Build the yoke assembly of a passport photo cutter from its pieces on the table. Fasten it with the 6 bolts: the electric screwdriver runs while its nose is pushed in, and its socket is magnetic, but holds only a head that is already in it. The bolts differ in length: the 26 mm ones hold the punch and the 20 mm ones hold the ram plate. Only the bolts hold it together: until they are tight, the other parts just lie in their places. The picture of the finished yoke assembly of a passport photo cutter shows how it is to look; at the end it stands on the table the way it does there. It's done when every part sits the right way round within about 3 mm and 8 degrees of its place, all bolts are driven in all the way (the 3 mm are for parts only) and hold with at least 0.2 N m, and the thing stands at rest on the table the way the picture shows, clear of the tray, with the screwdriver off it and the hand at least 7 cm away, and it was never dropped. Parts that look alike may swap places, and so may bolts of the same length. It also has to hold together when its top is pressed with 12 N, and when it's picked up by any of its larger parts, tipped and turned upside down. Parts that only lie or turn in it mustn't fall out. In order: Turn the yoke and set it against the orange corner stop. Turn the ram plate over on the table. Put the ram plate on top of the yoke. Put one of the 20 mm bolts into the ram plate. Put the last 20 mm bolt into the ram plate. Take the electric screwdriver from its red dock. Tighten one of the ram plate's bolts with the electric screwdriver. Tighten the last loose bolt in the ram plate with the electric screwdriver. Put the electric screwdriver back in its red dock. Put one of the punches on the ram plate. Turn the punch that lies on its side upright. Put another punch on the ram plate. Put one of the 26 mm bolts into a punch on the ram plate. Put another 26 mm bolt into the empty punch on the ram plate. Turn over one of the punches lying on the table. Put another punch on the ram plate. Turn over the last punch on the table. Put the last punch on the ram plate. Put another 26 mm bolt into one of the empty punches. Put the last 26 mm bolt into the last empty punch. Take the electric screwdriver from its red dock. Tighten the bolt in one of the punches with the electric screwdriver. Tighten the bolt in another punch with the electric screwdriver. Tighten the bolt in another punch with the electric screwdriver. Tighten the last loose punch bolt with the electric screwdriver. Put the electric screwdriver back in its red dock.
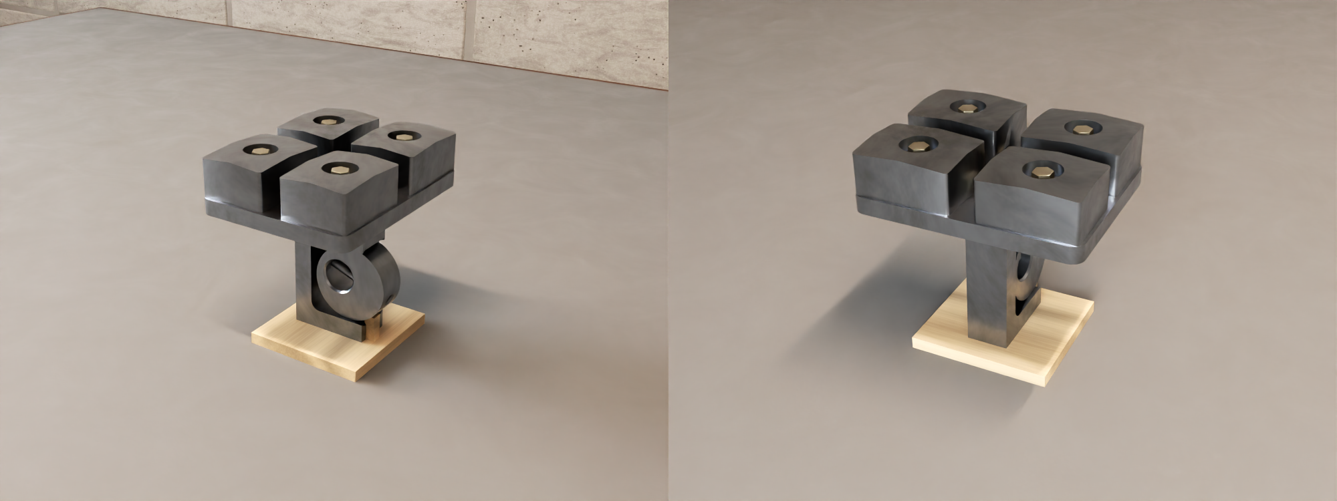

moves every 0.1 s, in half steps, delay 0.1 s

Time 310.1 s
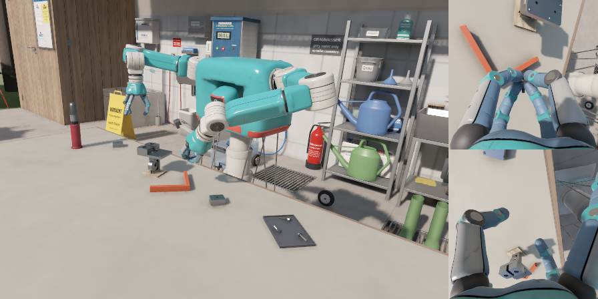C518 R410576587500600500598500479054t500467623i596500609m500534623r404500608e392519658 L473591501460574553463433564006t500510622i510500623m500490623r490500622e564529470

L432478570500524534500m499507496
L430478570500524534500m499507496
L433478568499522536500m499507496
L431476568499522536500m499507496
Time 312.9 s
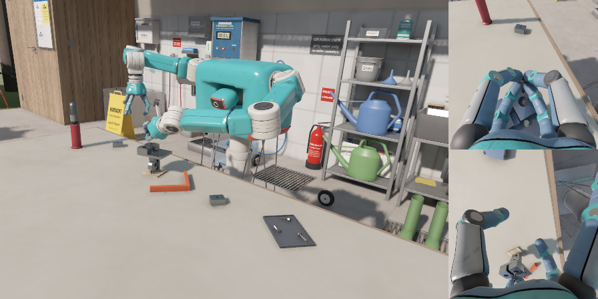C518 R410576587500600500598500479054t500467623i596500609m500534623r404500608e392520658 L434585539446544572537436567006t500510623i510500622m500491622r491500623e532552478

Lm499506497
L502496501498500499500m499506497
L504496501490500494500m499506497
L504496500483500489500m499506497
L504498495487500491500i495501498m499506497
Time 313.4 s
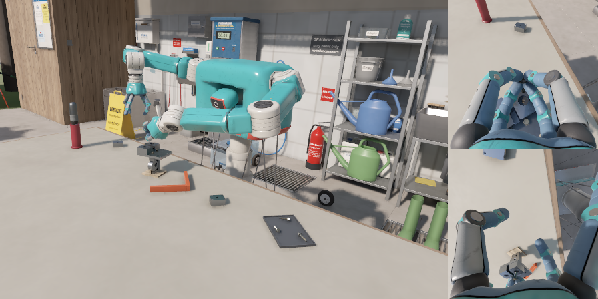C518 R410576587500600500598500479054t500467623i596500609m500534623r404500608e392520658 L435585539446547570536437569006t500510623i510500622m500491622r491500622e531550478

L507502494i495501498m499506497
L507504494i495501498m499506497
L506504496i494501497m499506497
L503504499i494501497m499506497
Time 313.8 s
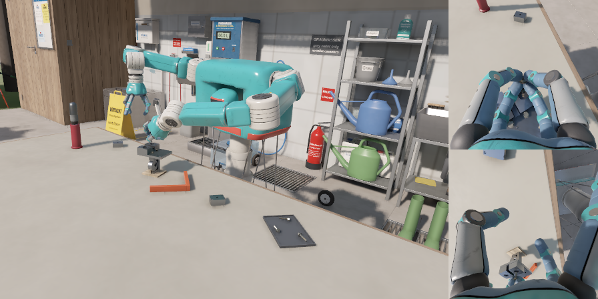C518 R410576587500600500598500479054t500467623i596500609m500534623r404500608e392520658 L436586537449553567533440573006t500510623i510500623m500491622r491500622e530546477

L502504501i494501497m499506497
L502502501i494501497m499506497
L502500501m499506497r506501497
Lm499506497r506501497
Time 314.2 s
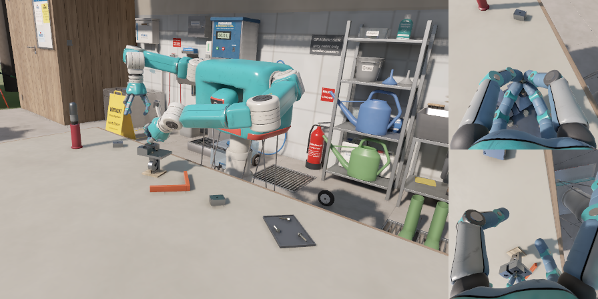C518 R410576587500600500598500479054t500467623i596500609m500534623r404500608e392520658 L436587537449553567533440573006t500510623i510500623m500491622r491500622e531547477

Lm499506497r507501497
Li495501497m499506497r507501496
Li495501497m499506497r507501496
Li495501498m499506497r507501496
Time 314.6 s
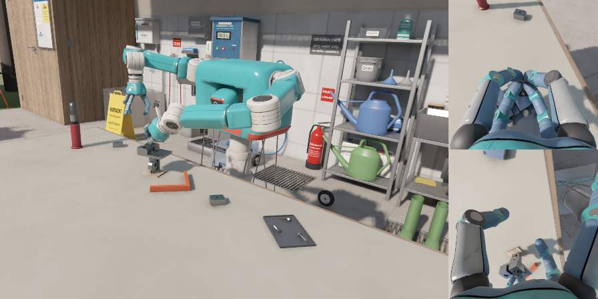C518 R410576587500600500598500479054t500467623i596500609m500534623r404500608e392520658 L436588537449553567533440573006t500510623i510500622m500491622r490500623e531547477

Li495501498m499506497r506501497
Li495501498m499506497r506501497
Li494501497m499506497r506501497
Li494501497m499506497r506501497
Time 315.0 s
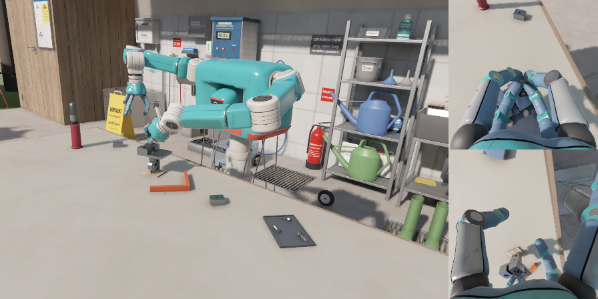C518 R410576587500600500598500479054t500467623i596500609m500534623r404500608e392520658 L436588537449553567533440573006t500510623i510500623m500491622r491500622e531547477

L500498500i494501497m499506497r506501497
L500502500i495501498m499506497r507501497
L500502500i495501497m499506497r507501496
L502502501i495501497m499506497r507501496
Li494501497m499506497r507501496
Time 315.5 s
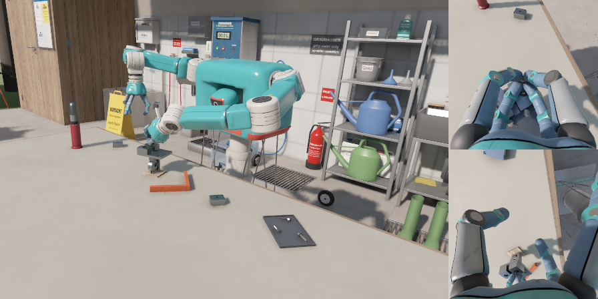C518 R410576587500600500598500479054t500467623i596500609m500534623r404500608e392520658 L436589537449553567533440573006t500510623i510500622m500491622r491500622e530548477

Li495501498m499506497r506501497
Li495501498m499506497r506501497
L500496500i495501498m499506497r506501497
Li494501497m499506497r506501496
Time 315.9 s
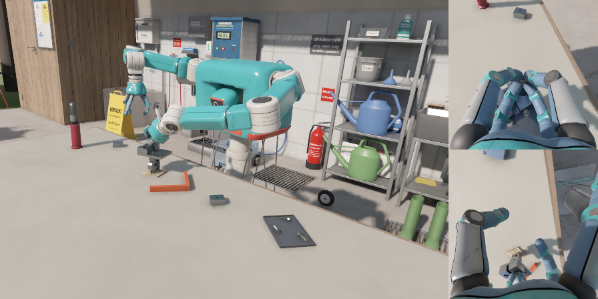C518 R410576587500600500598500479054t500467623i596500609m500534623r404500608e392520658 L436589537449553567533440573006t500510623i510500623m500491622r491500622e531548477

Li495501498m499505498r506501497
Li495501498m499505498r506501497
L502498501i496501498m499505498r505501498
L503498499i496501498m499505497r505501497
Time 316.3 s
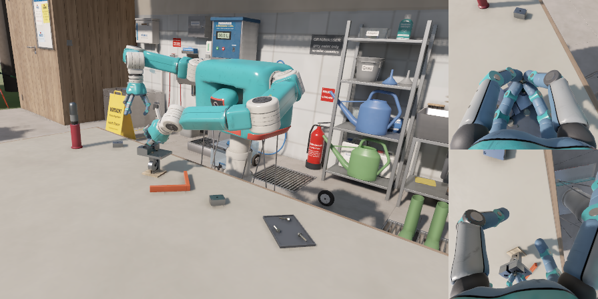C518 R410576587500600500598500479054t500467623i596500609m500534623r404500608e392520658 L436589537449553567533440573007t500510623i510500623m500490623r490500622e531548477

L505496498i496501498m499505497r505501497
L507496494i496501498m499505497r505501497
L507496494i496501498m499505498r505501498
L507496494i496501498m499504498r505501498
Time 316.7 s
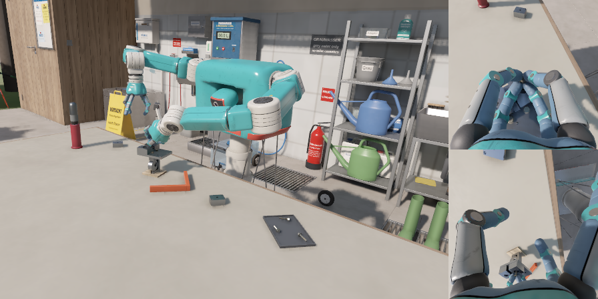C518 R410576587500600500598500479054t500467623i596500609m500534623r404500608e392520658 L436589536449553567533440573007t500510623i511500623m500490622r491500622e531548477

L506496496i496501498m499504498r504501498
Li496501498m499504498r504501498
L503498499t500497498i495501498m499504498r504501498
Li495501498m499504498r504501498
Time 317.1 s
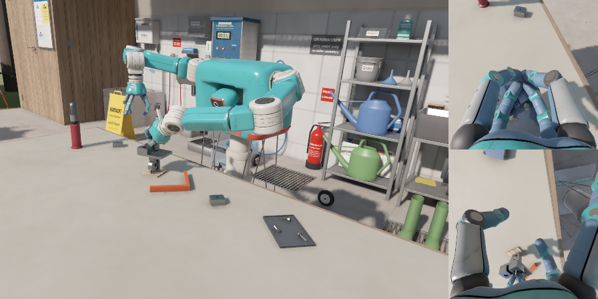C518 R410576587500600500598500479054t500467623i596500609m500534623r404500608e392520658 L437589535449553567533440573006t500510623i511500623m500490623r491500622e532548477

Li495501498m499504498r504501498
Li495501498r504501498
Li495501497r504501498
Li495501497r504501498
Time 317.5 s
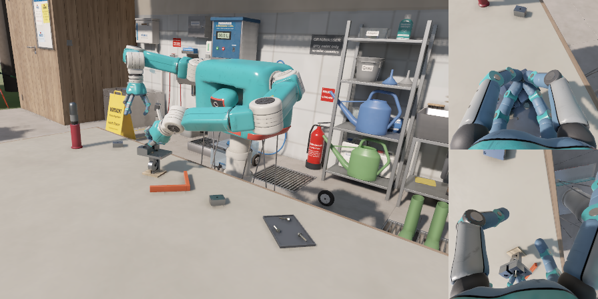C518 R410576587500600500598500479054t500467623i596500609m500534623r404500608e392520658 L437589535449553567533440573006t500510622i511500623m500491623r491500622e533549477

Lt500499500i497501499m500502499r502501499
Lt500499500i500500501m500501500r501500500
Lt500501500i502500500m500499500r499500500
Lt500503500i503500500m500497500r497500500
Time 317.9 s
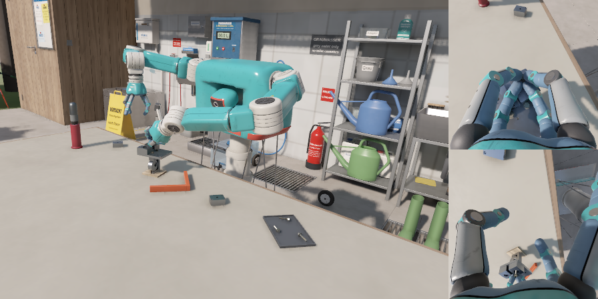C518 R410576587500600500598500479054t500467623i596500609m500534623r404500608e392520658 L437589535449553567533440573007t500510623i512500624m500490623r491500622e533549477

Lm500497500r497500500
Lr497500500
Lt500502500i502500500m500497500r497500500
Lr497500501
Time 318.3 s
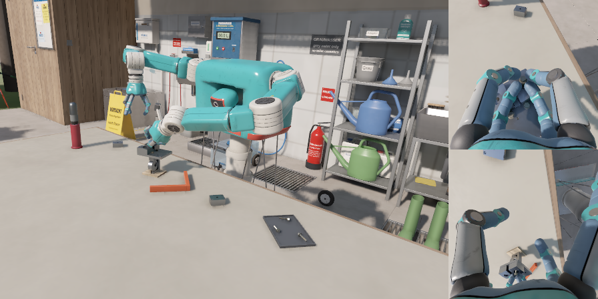C518 R410576587500600500598500479054t500467623i596500609m500534623r404500608e392520658 L437589535449553567533440573012t500513623i514500623m500487623r488500622e533549477

L502496501
L503494497t500501501e503492499
L506492496r499500500
L507492494
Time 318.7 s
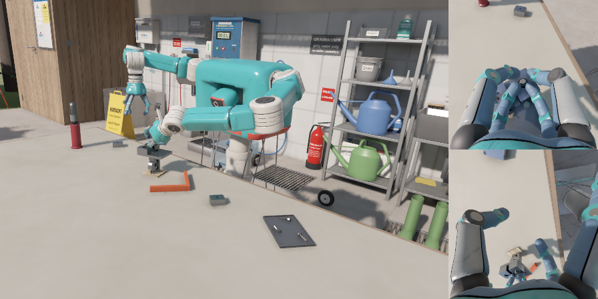C518 R410575587500600500598500479054t500467623i596500609m500534623r404500608e392520658 L437589534449553567533440573016t500515623i515500623m500486623r486500623e533548477

L507488492m500499501
L505474491
L504466495
L505464498
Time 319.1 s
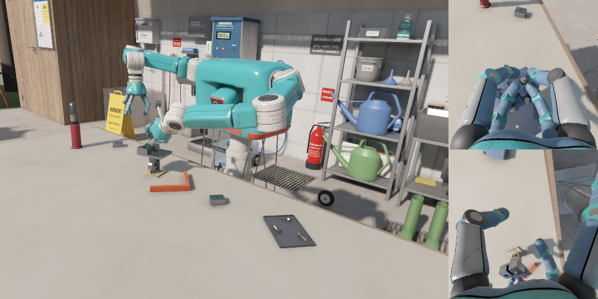C518 R410576587500600500598500479054t500467623i596500609m500534623r404500608e392520658 L439586532449553567533440573017t500515623i515500623m500485623r485500623e534546476

L505472498
L503484499
hold
hold
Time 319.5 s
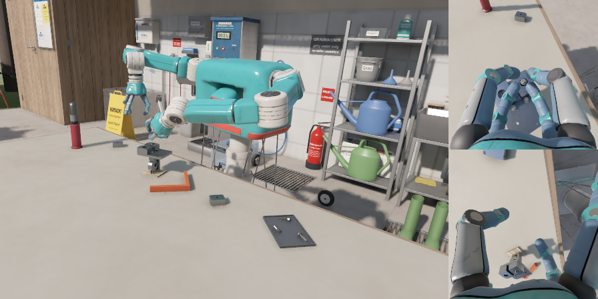C518 R410576587500600500598500479054t500467623i596500609m500534623r404500608e392520658 L439582532449553567533440573017t500515623i515500623m500485624r485500623e535543475

hold
L502496501
hold
hold
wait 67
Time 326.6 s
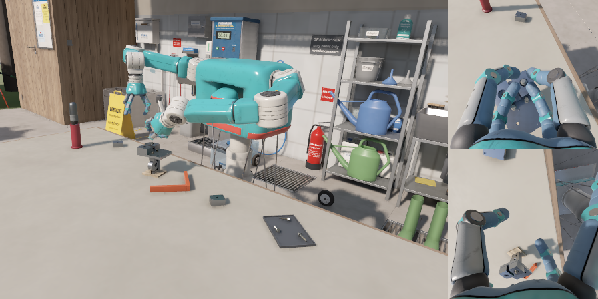C518 R410576587500600500598500479054t500467623i596500609m500534623r404500608e392520658 L439582532449553567533440573017t500515623i515500623m500485624r485500623e535543475

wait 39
L506490496
L514482491498500499500
L531484475493502497500
L551496456490502494500
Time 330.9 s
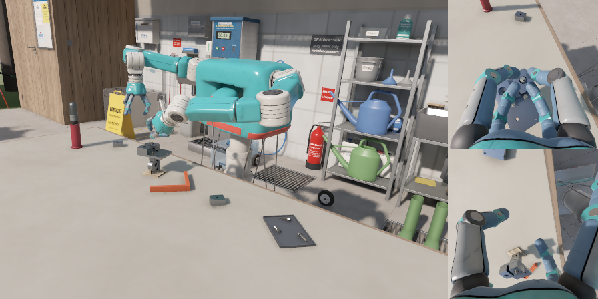C518 R410576587500600500598500479054t500467623i596500609m500534623r404500608e392520658 L441580530449554567533441573017t500515623i515500623m500485624r485500623e536542474

L565508442486502492500
L572514436484502492500e565474482
L572512436484502492500
L571508438485502490500
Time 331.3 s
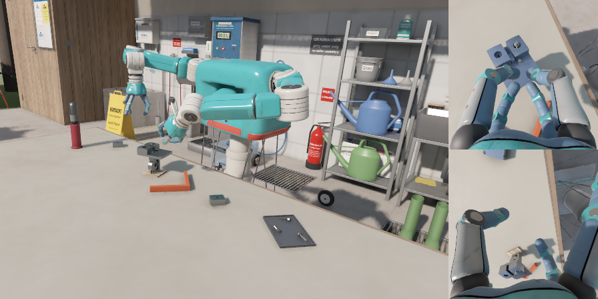C518 R410576587500600500598500479054t500467623i596500609m500534623r404500608e392520658 L455583517453564561531447579017t500515623i515500623m500485624r485500623e548537471

L572506436485502490500
L575510433484504492500
L575510433484504492500e562474500
L577510433483502489500
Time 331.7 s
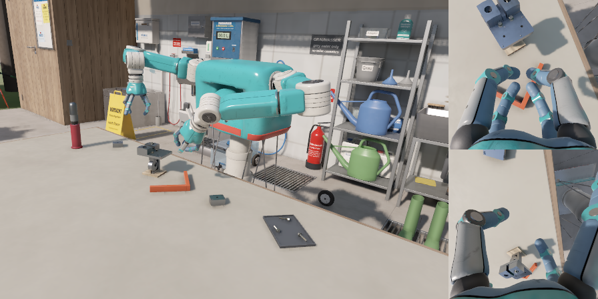C518 R410576587500600500598500479054t500467623i596500609m500534623r404500608e392520658 L471585503459574554529455584017t500515623i515500623m500485624r485500623e563533469

L577510433483502489500
L577514433485502490500
L575512434485502490500
L574510436485504490500
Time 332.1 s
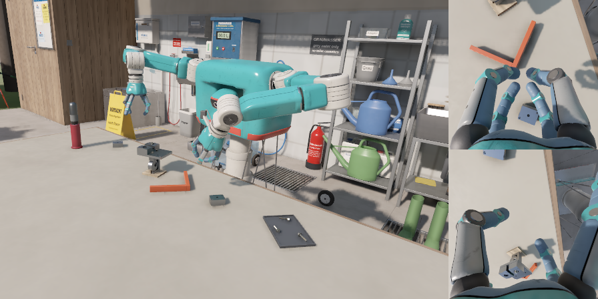C518 R410576587500600500598500479054t500467623i596500609m500534623r404500608e392520658 L488589488465582545527463589017t500515623i515500623m500485624r485500623e575528471

L574510436485504490500
L572510436485502490500e538478513
L573510434484502492500
L571508433484504492500
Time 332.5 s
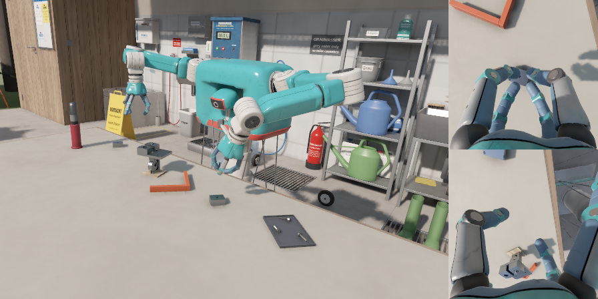C518 R410575587500600500598500479054t500467623i596500609m500534623r404500608e392520658 L504592474473589536527471592017t500515623i515500623m500485624r485500623e585525473

L572510436485504490500
L572510436483502489500
L575512434483502489500
L575510434485504490500
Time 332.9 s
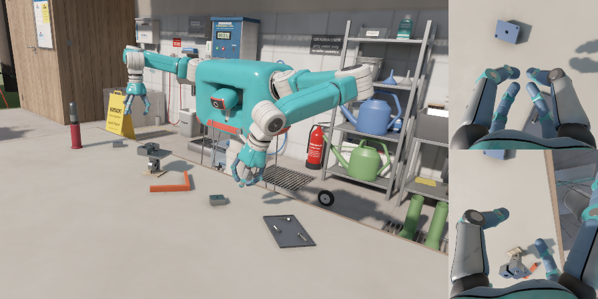C518 R410576587500600500598500479054t500467623i596500609m500534623r404500608e392520658 L520595459480595525527481594017t500515623i515500623m500485624r485500623e592522476

L573510434485504490500
L572510436485502490500
L573512434485502488500
L575512434485504488500
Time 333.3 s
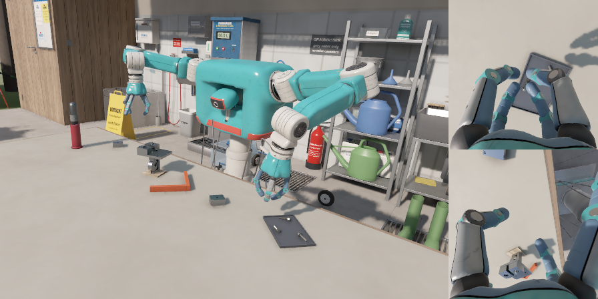C518 R410576587500600500598500479054t500467623i596500609m500534623r404500608e392520658 L536598445488598515528489595017t500515623i515500623m500485624r485500623e597521479

L575512434485504490500e507494505
L575510434485502490500
L563514443485502490500
L552524454488502491500
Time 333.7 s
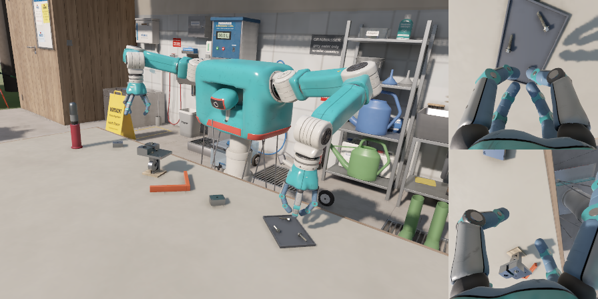C518 R410576588500600500598500479054t500467623i596500609m500534623r404500608e392520658 L553601430496600505529497596017t500515623i515500623m500485624r485500623e598521479

L532528472493502495500
L515530489
L504522500498500499500
hold
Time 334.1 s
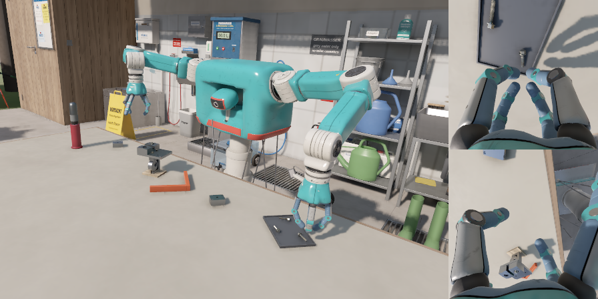C518 R410576587500600500598500479054t500467623i596500609m500534623r404500608e392520658 L559608425500600501530499595017t500515623i515500623m500485624r485500623e597524479

L499498502
hold
hold
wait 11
L499498504
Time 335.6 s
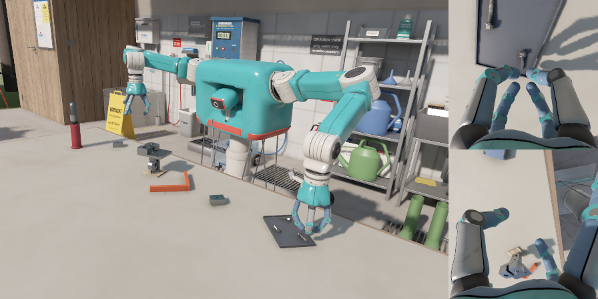C518 R410576587500600500598500479054t500467623i596500609m500534623r404500608e392520658 L559609425500600500530500595017t500515623i515500623m500485624r485500623e597524478

L493504512
L490512520
L488518525
L488520525
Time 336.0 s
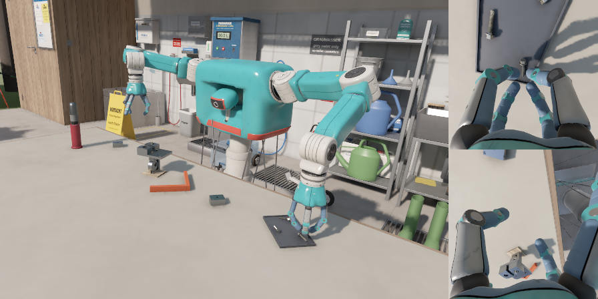C518 R410576587500600500598500479054t500467623i596500609m500534623r404500608e392520658 L557611428500600500530500595017t500515623i515500623m500485624r485500623e597524478

L494520517
L498518506
L502512501
L502504501
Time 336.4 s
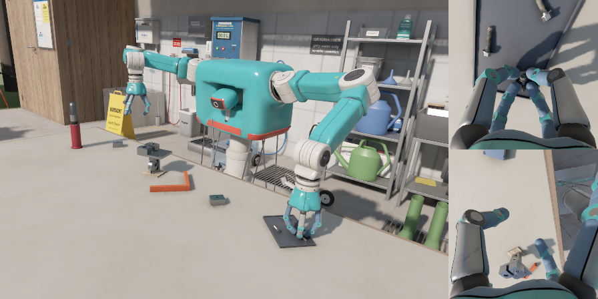C518 R410576587500600500598500479054t500467623i596500609m500534623r404500608e392520658 L555616431500600500530500595017t500515623i515500623m500485624r485500623e597526478

L500502500
L500502500
L499500502
L497498501
L496498500t500501500m500499500
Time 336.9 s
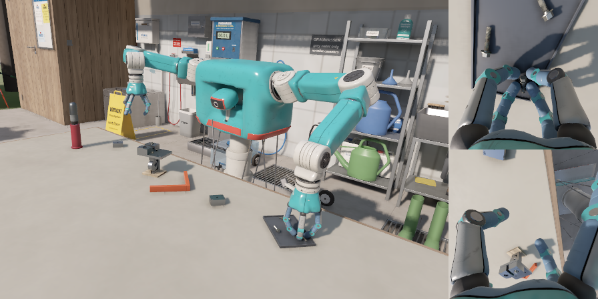C518 R410576588500600500598500479054t500467623i596500609m500534623r404500608e392520658 L555616431500600500530500595016t500515623i515500623m500485623r485500623e597526478

L494496498
L494494498500498500500
L496494499500496500500
L502496501500492500500
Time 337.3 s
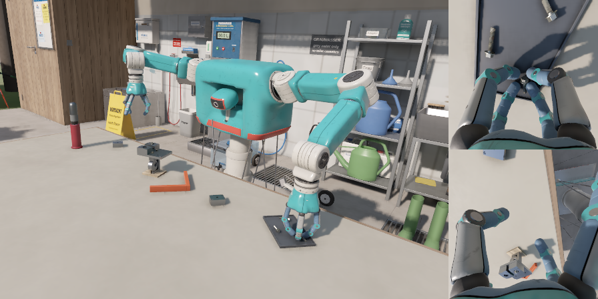C518 R410576587500600500598500479054t500467623i596500609m500534623r404500608e392520658 L554616430500600500530500595018t500516623i515500623m500485623r485500623e596527477

L506498502500492500500
L505502504
L503504503t500494500i495500500m500505500r504500500
Lt500495500
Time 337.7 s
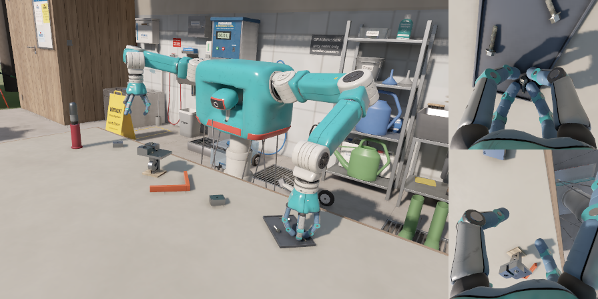C518 R410575588500600500598500479054t500467623i596500609m500534623r404500608e392520658 L555616430500600500525500597018t500516623i515500623m500484623r485500623e596527478

L502504501500500500500t500495500i495500500m500505500r505500500
Lt500495500i495500500m500505500r505500500
Li495500500m500501500r505500500
Lt500497499i496500498m500504498r504500498
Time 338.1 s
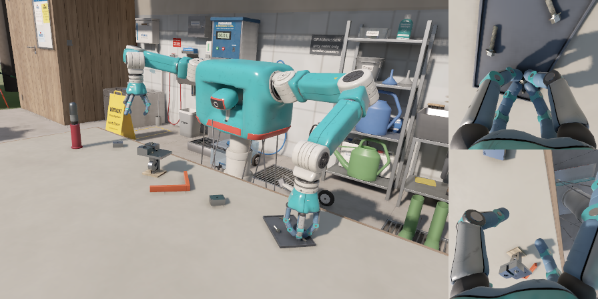C518 R410576588500600500598500479054t500467623i596500609m500534623r404500608e392520658 L555616430500600500525500597009t500510624i511500623m500489624r489500623e596527478

Lt500495496i492500495m500509495r508500495
hold
Lr507500496
Lt500496498m500507497
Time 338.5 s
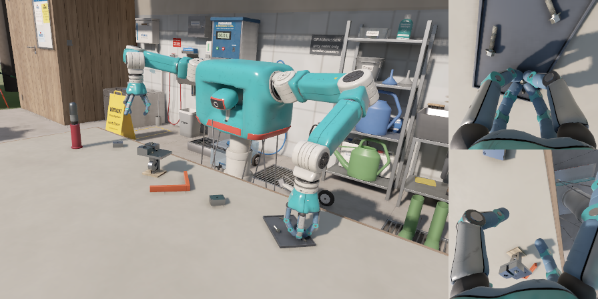C518 R410576588500600500598500479054t500467623i596500609m500534623r404500608e392520658 L555616430500600500525500597007t500509623i509500623m500489623r490500623e596527478

hold
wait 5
L504490501
L501472503
L483458517503500503500i494500497m500508496
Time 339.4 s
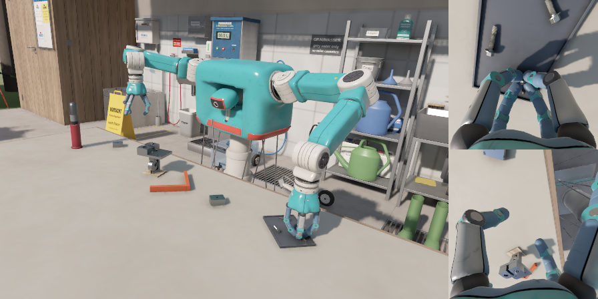C518 R410576587500600500598500479054t500467623i596500609m500534623r404500608e392520658 L555616430500600500525500597007t500509623i509500623m500489623r490500623e597526478

L463452535508498507500
L444462549513498509500
L430472559517498511500
L424480563517498511500
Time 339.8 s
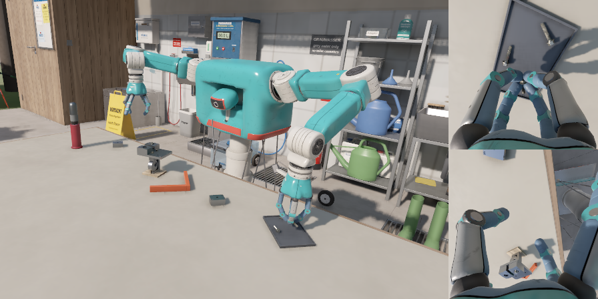C518 R410575588500600500598500479054t500467623i596500609m500534623r404500608e392520658 L547608437495600505525496597007t500509623i510500623m500489623r490500623e598523479

L422480562516498513500
L424480563516498513500e478500489
L424478565516498513500
L422478564517498511500
